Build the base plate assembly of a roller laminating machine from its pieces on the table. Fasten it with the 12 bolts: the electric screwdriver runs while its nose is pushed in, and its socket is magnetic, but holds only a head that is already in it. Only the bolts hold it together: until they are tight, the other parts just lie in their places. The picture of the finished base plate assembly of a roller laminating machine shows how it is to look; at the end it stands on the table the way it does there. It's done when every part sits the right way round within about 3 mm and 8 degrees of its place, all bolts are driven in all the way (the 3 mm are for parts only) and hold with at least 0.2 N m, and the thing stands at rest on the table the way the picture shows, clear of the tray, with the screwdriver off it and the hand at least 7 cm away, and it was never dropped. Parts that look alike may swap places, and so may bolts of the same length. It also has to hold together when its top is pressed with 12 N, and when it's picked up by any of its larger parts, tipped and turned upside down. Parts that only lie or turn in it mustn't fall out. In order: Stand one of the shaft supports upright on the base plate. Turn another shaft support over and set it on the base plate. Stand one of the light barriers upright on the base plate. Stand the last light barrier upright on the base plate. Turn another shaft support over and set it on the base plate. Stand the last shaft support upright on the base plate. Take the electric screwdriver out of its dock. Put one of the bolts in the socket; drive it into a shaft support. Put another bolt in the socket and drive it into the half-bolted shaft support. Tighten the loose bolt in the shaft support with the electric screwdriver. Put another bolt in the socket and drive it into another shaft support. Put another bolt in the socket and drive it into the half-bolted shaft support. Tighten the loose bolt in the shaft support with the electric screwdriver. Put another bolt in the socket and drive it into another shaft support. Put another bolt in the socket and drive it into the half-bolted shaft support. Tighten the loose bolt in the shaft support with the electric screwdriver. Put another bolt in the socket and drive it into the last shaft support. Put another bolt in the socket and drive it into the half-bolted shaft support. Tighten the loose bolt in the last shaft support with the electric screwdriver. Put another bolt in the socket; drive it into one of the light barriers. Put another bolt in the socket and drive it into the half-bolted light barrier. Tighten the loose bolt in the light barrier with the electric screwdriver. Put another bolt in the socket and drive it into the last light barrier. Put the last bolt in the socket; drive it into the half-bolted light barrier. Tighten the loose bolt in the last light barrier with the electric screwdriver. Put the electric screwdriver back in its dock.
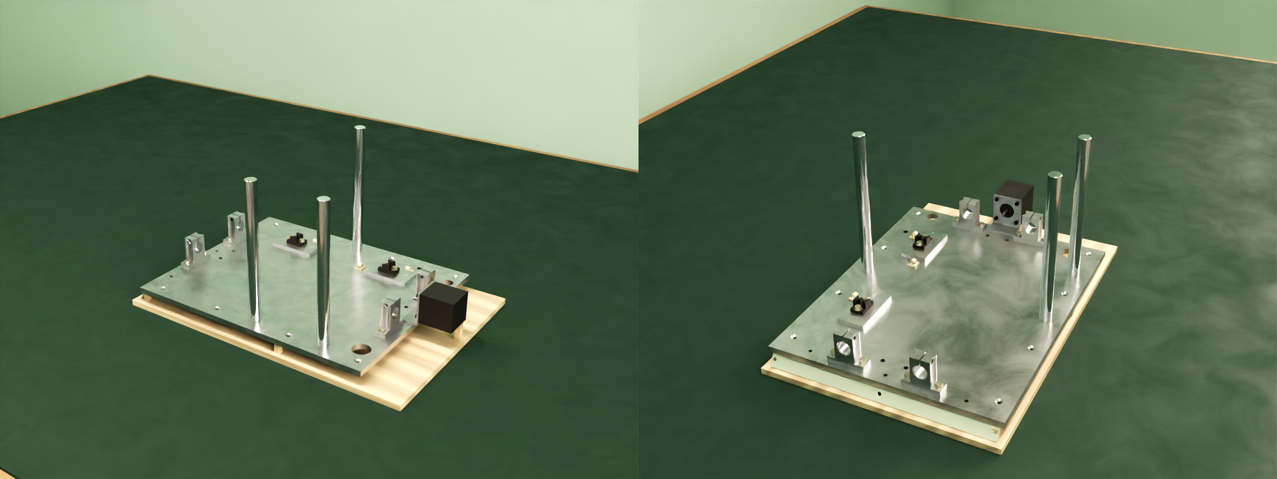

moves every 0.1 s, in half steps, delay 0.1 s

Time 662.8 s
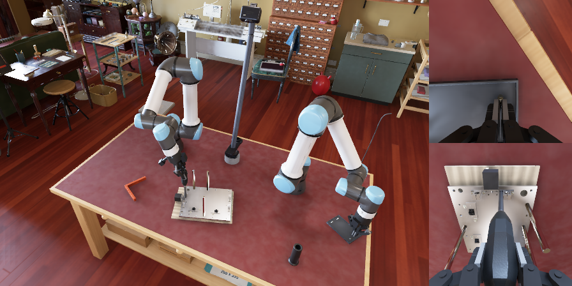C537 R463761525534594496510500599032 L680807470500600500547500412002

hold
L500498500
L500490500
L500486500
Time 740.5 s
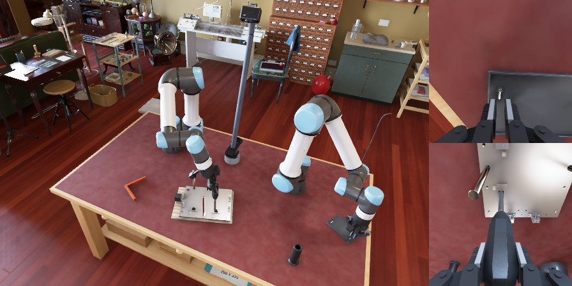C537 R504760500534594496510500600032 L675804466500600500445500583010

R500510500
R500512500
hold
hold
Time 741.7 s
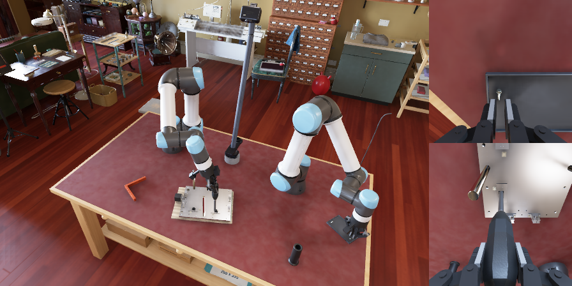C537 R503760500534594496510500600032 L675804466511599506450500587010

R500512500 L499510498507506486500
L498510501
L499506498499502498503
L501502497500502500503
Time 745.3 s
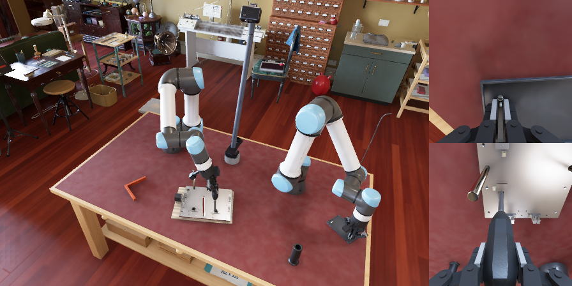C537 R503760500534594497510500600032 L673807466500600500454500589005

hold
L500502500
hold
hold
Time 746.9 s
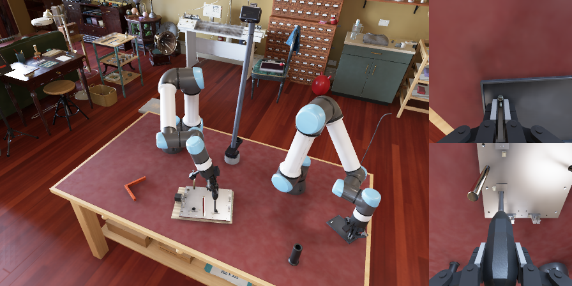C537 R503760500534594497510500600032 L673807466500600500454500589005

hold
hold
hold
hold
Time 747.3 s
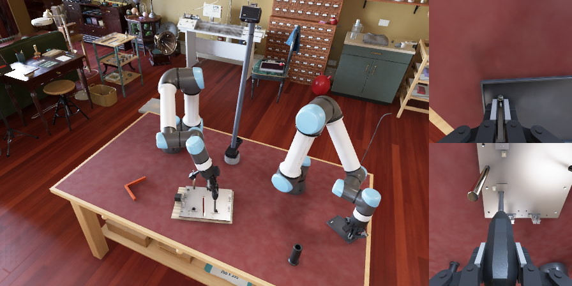C537 R503760500534594497510500600032 L673807466500600500454500589005

hold
hold
hold
hold
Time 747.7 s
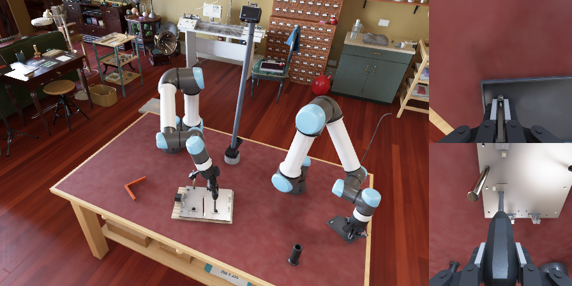C537 R503760500534594497510500600032 L673807466500600500454500589005

hold
hold
hold
hold
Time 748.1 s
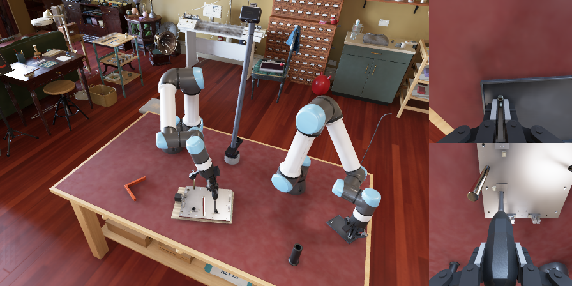C537 R503760500534594497510500600032 L673807466500600500454500589005

hold
hold
hold
hold
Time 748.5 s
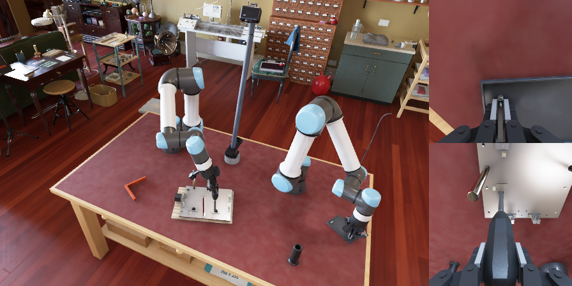C537 R503760500534594497510500600032 L673807466500600500454500589005

hold
hold
hold
hold
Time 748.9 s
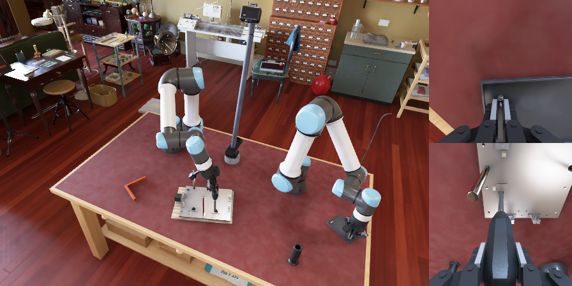C537 R503760500534594497510500600032 L673807466500600500454500589005

hold
hold
hold
hold
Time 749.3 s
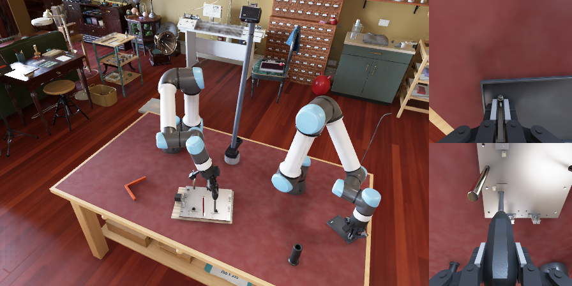C537 R503760500534594497510500600032 L673807466500600500454500589005

hold
hold
hold
hold
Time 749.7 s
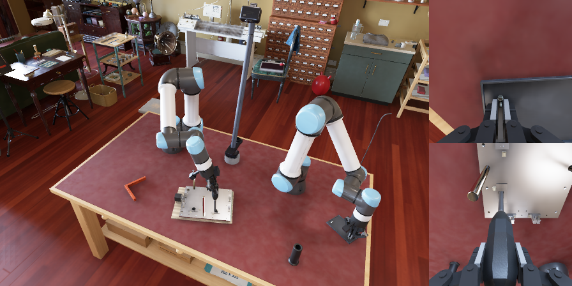C537 R503760500534594497510500600032 L673807466500600500454500589005

hold
hold
hold
hold
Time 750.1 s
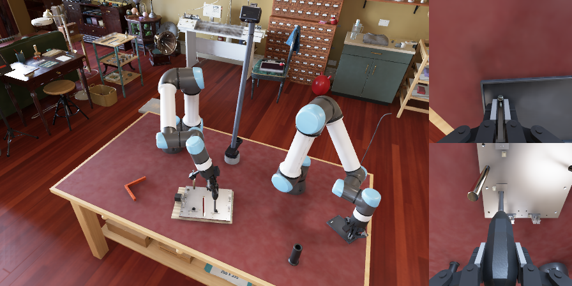C537 R503760500534594497510500600032 L673807466500600500454500589005

hold
hold
hold
hold
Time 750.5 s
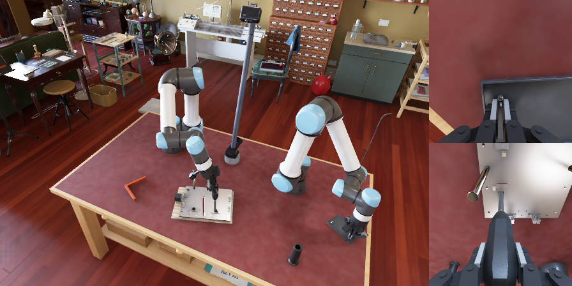C537 R503760500534594497510500600032 L673807466500600500454500589005

hold
hold
hold
hold
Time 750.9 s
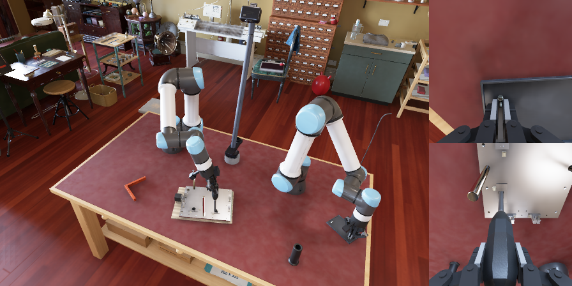C537 R503760500534594497510500600032 L673807466500600500454500589005

hold
hold
hold
hold
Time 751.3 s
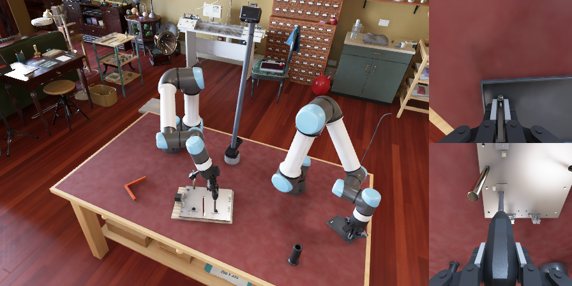C537 R503760500534594497510500600032 L673807466500600500454500589005

hold
hold
hold
hold
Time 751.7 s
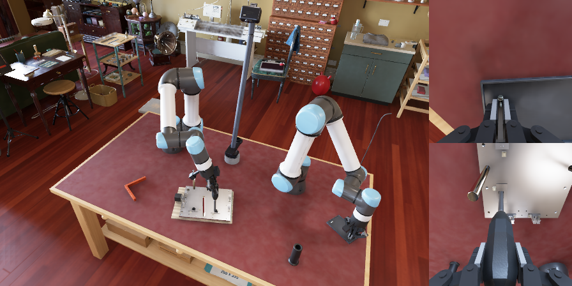C537 R503760500534594497510500600032 L673807466500600500454500589005

L500500500500500500495
hold
hold
hold
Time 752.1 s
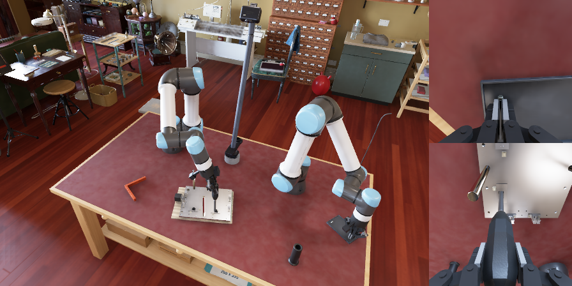C537 R503760500534594497510500600032 L673807466500600500454500589002

hold
hold
L500502500
hold
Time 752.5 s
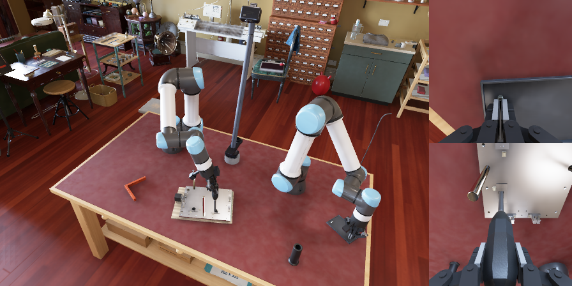C537 R503760500534594497510500600032 L673807466500600500454500589002

hold
hold
hold
hold
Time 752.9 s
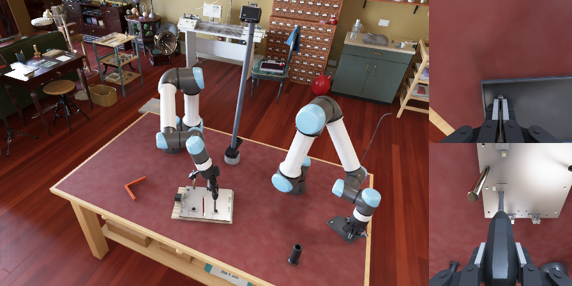C537 R503760500534594497510500600032 L673807466500600499454500589002

hold
hold
hold
R500508500
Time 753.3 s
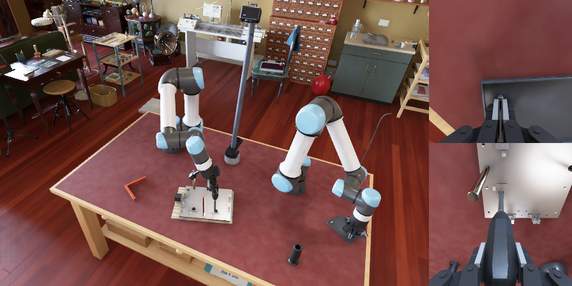C537 R503760500534594497510500600032 L673807466500600499454500589002

R500502500
R500496500
R501490502
R503482503
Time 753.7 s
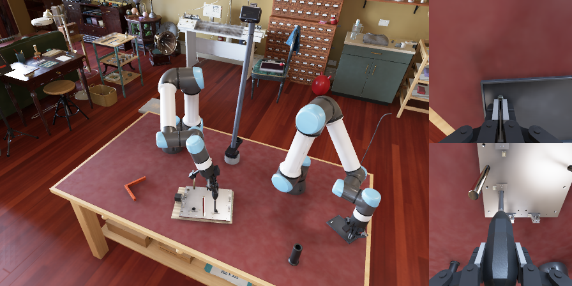C537 R503759500534594496510500600032 L673807466500600499454500589002

R506474504
R510478504
R514486507
R512494508
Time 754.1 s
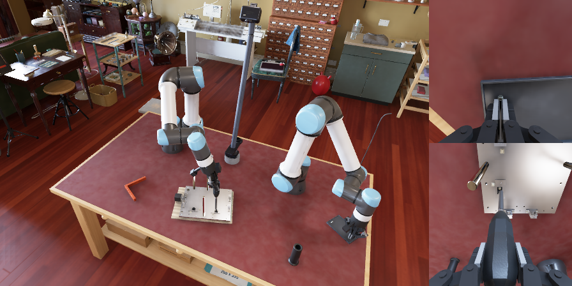C537 R505756501534594496510500600032 L673807466500600499454500589002

R512500508
R509504505
R503502503
hold
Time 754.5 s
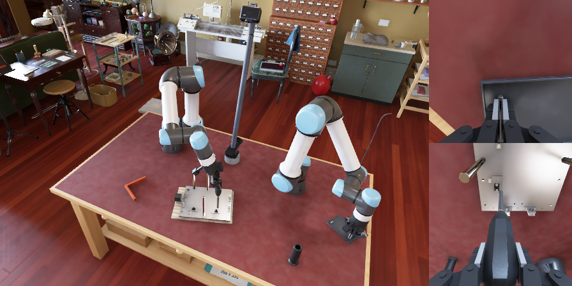C537 R507756503534594496510500600032 L673807466500600500454500589002

R500498500
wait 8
R500500494
R497502488
R497500488
